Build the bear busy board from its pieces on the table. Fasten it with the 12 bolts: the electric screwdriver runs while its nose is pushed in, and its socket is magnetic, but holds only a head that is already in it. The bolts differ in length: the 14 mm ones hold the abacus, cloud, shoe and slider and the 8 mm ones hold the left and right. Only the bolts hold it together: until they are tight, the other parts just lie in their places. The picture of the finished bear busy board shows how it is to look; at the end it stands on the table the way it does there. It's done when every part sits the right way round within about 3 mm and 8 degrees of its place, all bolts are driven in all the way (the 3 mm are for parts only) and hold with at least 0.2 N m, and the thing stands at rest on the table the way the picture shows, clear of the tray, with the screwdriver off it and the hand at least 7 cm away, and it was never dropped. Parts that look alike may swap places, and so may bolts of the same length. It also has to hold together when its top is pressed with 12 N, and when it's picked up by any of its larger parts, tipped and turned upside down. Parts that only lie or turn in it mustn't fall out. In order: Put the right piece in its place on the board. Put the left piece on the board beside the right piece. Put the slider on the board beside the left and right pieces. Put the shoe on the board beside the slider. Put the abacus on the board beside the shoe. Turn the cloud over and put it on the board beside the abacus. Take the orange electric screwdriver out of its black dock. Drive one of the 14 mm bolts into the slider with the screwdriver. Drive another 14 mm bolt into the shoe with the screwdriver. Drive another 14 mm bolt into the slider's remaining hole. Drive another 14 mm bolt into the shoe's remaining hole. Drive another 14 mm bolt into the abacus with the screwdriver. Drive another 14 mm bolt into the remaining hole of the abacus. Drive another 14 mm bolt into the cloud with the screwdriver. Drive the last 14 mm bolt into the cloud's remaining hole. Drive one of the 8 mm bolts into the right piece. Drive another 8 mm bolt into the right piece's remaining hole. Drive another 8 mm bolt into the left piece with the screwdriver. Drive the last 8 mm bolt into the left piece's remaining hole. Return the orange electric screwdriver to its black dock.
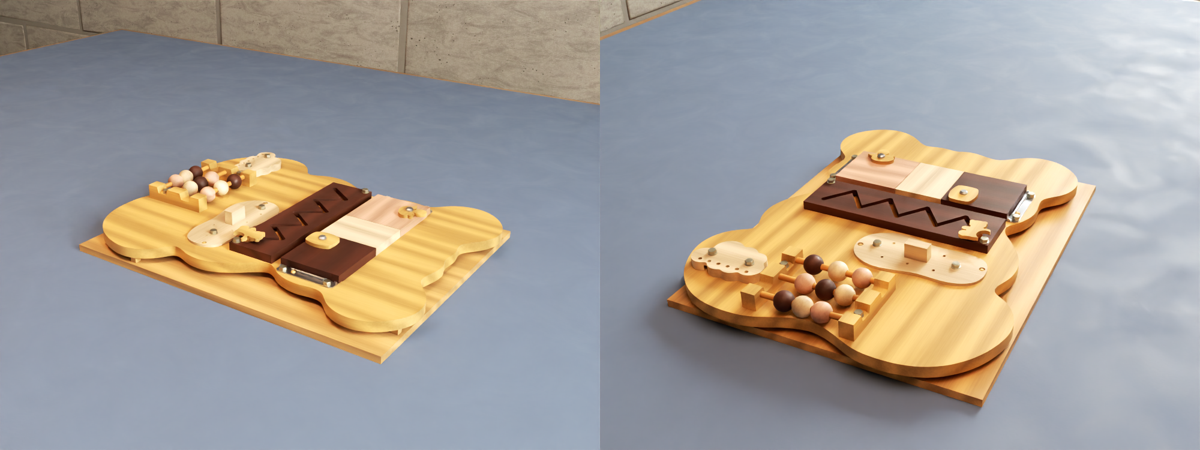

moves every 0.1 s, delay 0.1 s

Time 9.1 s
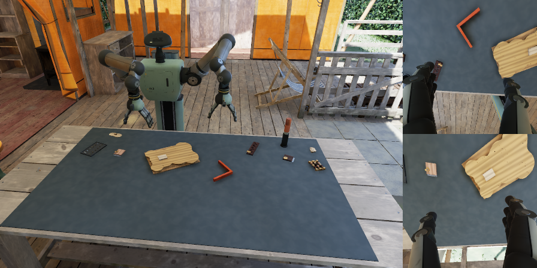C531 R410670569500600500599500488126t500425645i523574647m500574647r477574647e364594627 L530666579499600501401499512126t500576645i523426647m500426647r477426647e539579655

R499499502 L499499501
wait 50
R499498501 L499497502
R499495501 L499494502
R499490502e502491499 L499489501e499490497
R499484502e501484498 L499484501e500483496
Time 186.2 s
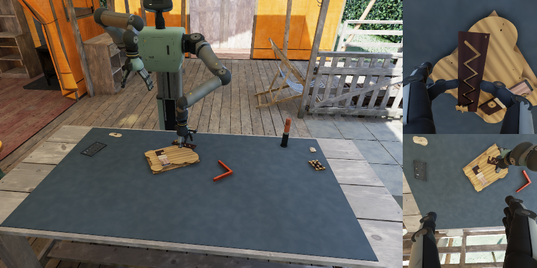C531 R416616570500600500599500488126t500425645i523574647m500574647r477574647e369541629 L469725595501600502453502412035t500527629i523423645m500474631r477422645e529619616

L481496491500518500500m500514495
L480496491500518500500
L481496492500519499500
L482496492500519499500
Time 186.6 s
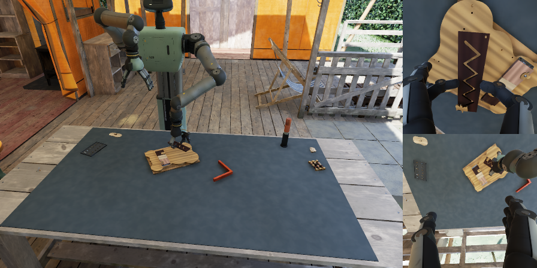C531 R416616571500600500599500488126t500425645i523574647m500574647r477574647e369541629 L461724591501600502430503428035t500527629i523423645m500474631r477422645e520618611

L483498492500517500500
L486501493500515500500m500515494
L489503494500513500500
L490506495500511500500
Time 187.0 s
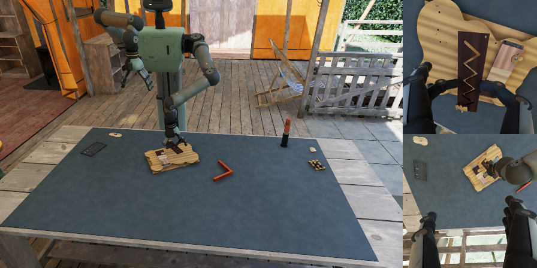C531 R415616571500600500599500488126t500425645i523574647m500574647r477574647e369540629 L454724587502600502415503448035t500527629i523423645m500474631r477422645e512617609

L492508497499509500500
L494508499499506500500t500491496
L497508499500504500500
L498508500
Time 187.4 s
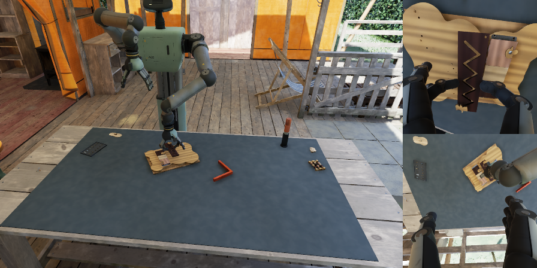C531 R415616571500600500599500488126t500425645i523574647m500574647r477574647e369540629 L451728586503600502409503459035t500527629i523423645m500474631r477422645e508619608

L499507501
L500504501
L500502501
hold
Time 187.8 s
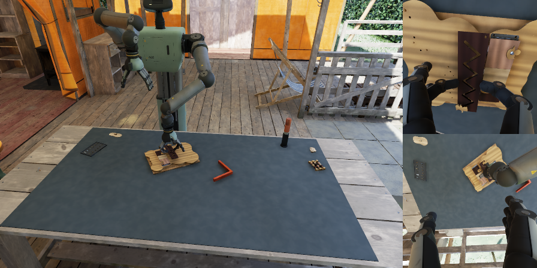C531 R415616571500600500599500488126t500425645i523574647m500574647r477574647e369540629 L451731585503600502408503460035t500527629i523423645m500474631r477422645e507620609

hold
hold
hold
hold
Lm500515493
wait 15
L499500501t500493497m500512495
L499504501500501499500t500494497m500510495
L498507501t500495498m500509496
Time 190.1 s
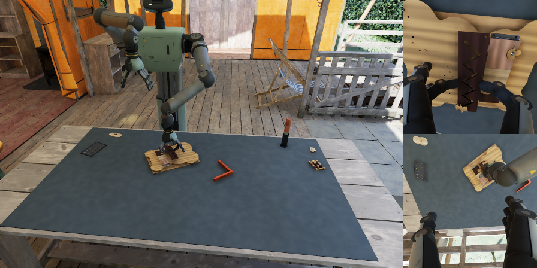C531 R415616571500600500599500488126t500425645i523574647m500574647r477574647e369540629 L451732585503600502408504460035t500527629i523423645m500474631r477422645e506621609

L498507501501500499500m500508496
L499507502501500498500t500496498m500507497
L499507502
L499505502500500499500i500499500r500499500
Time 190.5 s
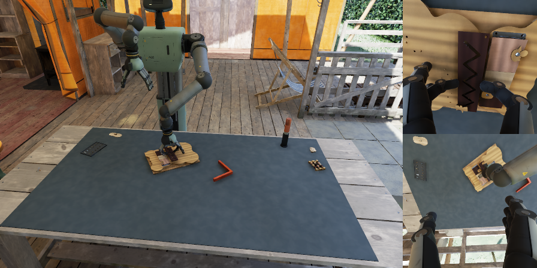C531 R415616570500600500599500488126t500425645i523574647m500574647r477574647e369541629 L450736586505600503408506461035t500527629i523423645m500474631r477422645e502623609

L500502502i500498499m500506498r500498499
L500500502i500497499r500498499
Lt500497499r500497499
Li500497499r500497499
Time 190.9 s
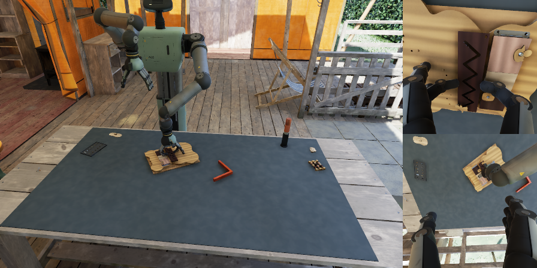C531 R415616571500600500599500488126t500425645i523574647m500574647r477574647e369540629 L450736586506600503408506461035t500527629i523419644m500474631r477419644e502623609

Li500498499
Li500498499r500498499
hold
hold
Li500499499
hold
Li500499499r500499499
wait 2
Li500499500m500505498
L500500501i500498499r500499499
L500501501i500498499r500498499
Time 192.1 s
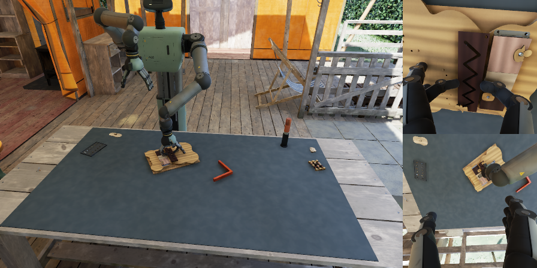C531 R415616571500600500599500488126t500425645i523574647m500574647r477574647e369541629 L450736586506600503408506461035t500527629i523415642m500474631r477416642e502623609

L500501501i500498499m500504498r500497499
L500501501i500498499r500497499
L500502501i500497498r500498499
L500499501t500498499r500498499
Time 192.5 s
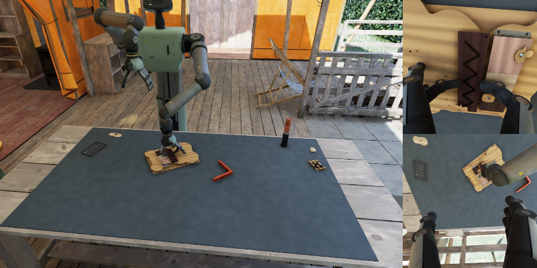C531 R415616571500600500599500488126t500425645i523574647m500574647r477574647e369540629 L450737586505600503408506461035t500527629i523413641m500473631r477413640e502624609

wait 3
Li500499500
hold
hold
Lr500500499
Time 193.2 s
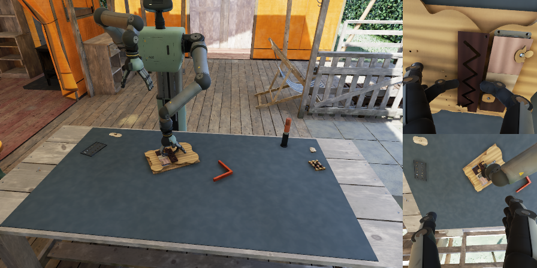C531 R415616571500600500599500488126t500425645i523574647m500574647r477574647e369541629 L450737586505600503408506461035t500527629i523410639m500474631r477411640e502624609

hold
Li500499499r500499499
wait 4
Li500501500
Lm500504499
Lt500499500i500499500m500502500
Lt500501500i500499500m500499500
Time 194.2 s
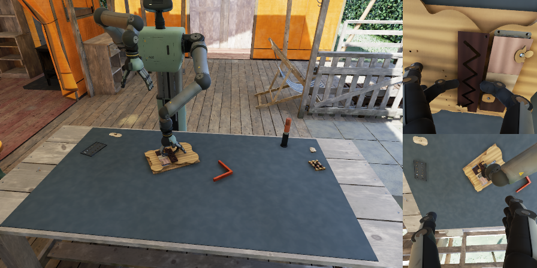C531 R415616571500600500599500488126t500425645i523574647m500574647r477574647e369541629 L450737586505600503408506461035t500527629i523411639m500474631r477410639e502624609

hold
Lt500502500
Lt500503500i500498498m500497500r500497498
Lt500505500i500493495m500496500r500493495
Lm500497500
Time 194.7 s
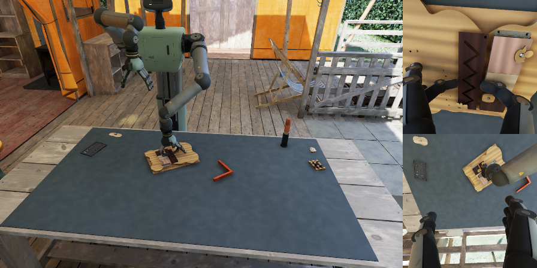C531 R415616571500600500599500488126t500425645i523574647m500574647r477574647e369541629 L450737586506600503408506461039t500529629i523409638m500472631r477409638e502624609

hold
hold
hold
Lt500501501
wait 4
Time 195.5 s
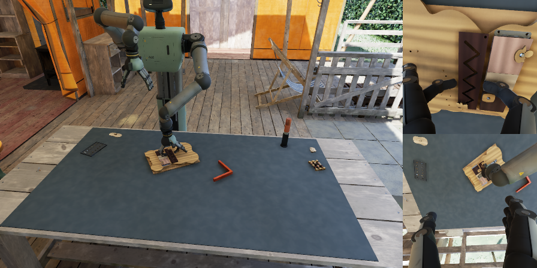C531 R415616571500600500599500488126t500425645i523574647m500574647r477574647e369541629 L450737586505600503408506461045t500532629i523403634m500470631r477403634e502624609

Lt500501500
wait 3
L500498501
L500497501
L500494501i500498499r500498499
L500490502t500499500i500497497r500496497
L499483502i500496497r500496497
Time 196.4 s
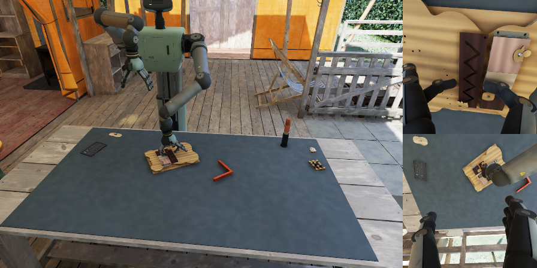C531 R415616570500600500599500488126t500425645i523574647m500574647r477574647e369541629 L450735586506600503408506461045t500533629i523401633m500470631r477401632e503622609

L498475501i500496496r500497497
L499472501i500497498
L500473501i500496496r500498498
L500478501
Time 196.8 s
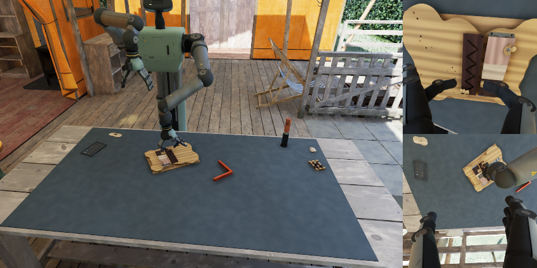C531 R415616571500600500599500488126t500425645i523574647m500574647r477574647e369541629 L450724586505600503408506461044t500532629i523400632m500470631r477399630e506617607

L501485501
L501491501
hold
hold
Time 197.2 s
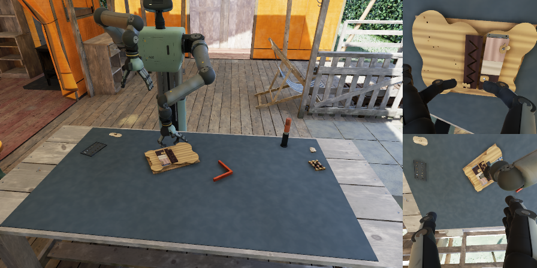C531 R415616571500600500599500488126t500425645i523574647m500574647r477574647e369541629 L450719586506600503408506461044t500532629i523398629m500470631r477398629e507614607

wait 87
Ri500504499r500504499
Ri500512494r500512494
Ri500518490r500518490
Ri500519489r500519489
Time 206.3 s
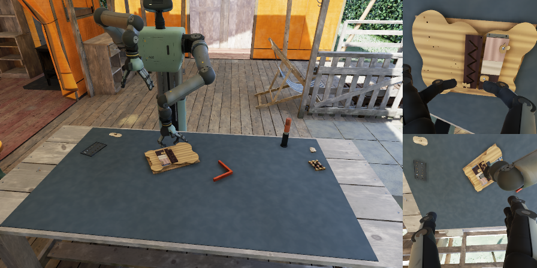C531 R415616571500600500599500488126t500425645i523583642m500574647r477583642e369541629 L450719586506600503408506461044t500532629i523398629m500470631r477398629e507615607

Ri500514491r500514491
Ri500511492r500511492
Ri500508493r500508493
hold
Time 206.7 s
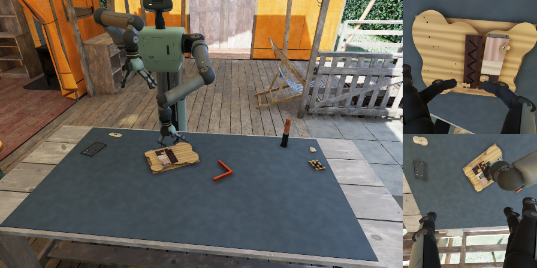C531 R415616571500600500599500488126t500424645i523599632m500574647r477599632e369541629 L450719586506600503408506461044t500532629i523398629m500470631r477398629e507615607

hold
hold
hold
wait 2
R497502504500499500500
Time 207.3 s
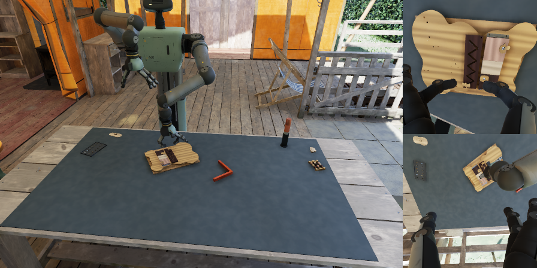C531 R415616571500600500599500488126t500424645i523602629m500574647r477602629e369540629 L450719586506600503408506461044t500532629i523398629m500470631r477398629e507615607

R494505507500498500500t500501500m500499500e493499501
R490511512500496500500t500504500m500496500e486495505
R486516517500493500500t500508500m500492500e479493508
R479523524500491500500t500510500m500490500e471495509
